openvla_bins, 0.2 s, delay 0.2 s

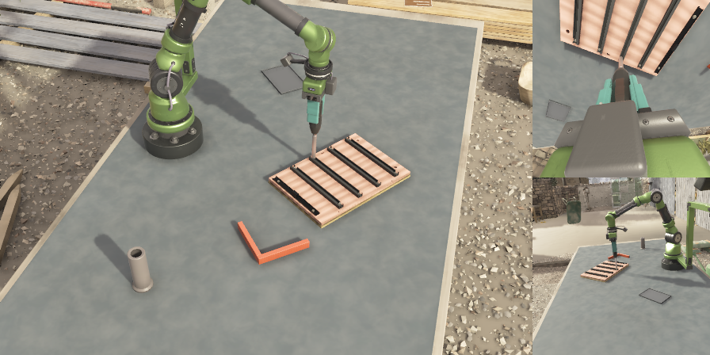R 126 -163 1741, 0 74 67, -36 63 -69, 30. Camera 1203, -2 -75 -66

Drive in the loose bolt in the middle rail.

128 128 128 128 128 128 1
